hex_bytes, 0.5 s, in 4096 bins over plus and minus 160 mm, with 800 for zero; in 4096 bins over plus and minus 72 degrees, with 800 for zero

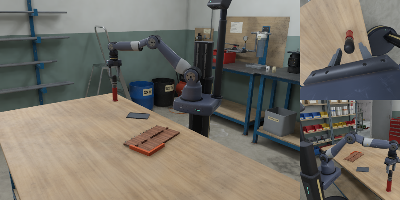R -280 445 2085, 0 100 0, 87 0 49, 56. Base. Camera 660, 0 30 95, 100 0 0

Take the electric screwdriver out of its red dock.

7F57F4A5C8008008007E5800800800
